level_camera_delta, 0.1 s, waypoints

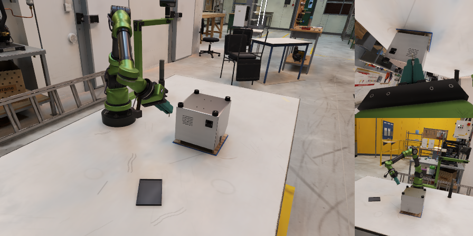R -17 362 798, 57 69 45, -82 41 41, 6. Camera 563, 2 45 90, 100 -5 0

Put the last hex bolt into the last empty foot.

R528457563556522487494
